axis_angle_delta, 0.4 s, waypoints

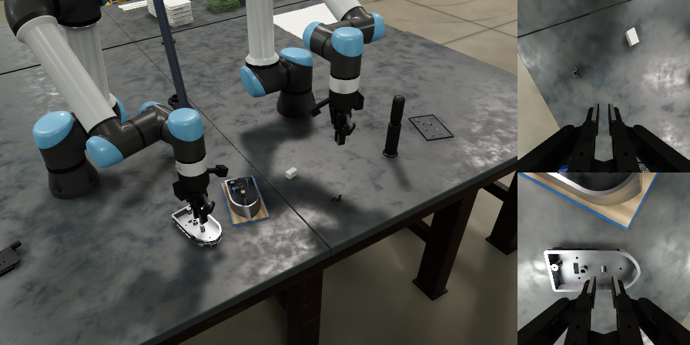R 475 -157 72, 0 -2 -100, 98 18 0, 23. L 501 277 171, 0 0 -100, -97 26 0, 14. Camera 1306 -400 865, -70 36 -62, 49 87 -5

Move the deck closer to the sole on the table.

right position: -1.1 -4.1 3.9; rotation: 0.16 0.08 -0.98 12.1; gripper: 2.7
left position: 0.0 0.0 0.0
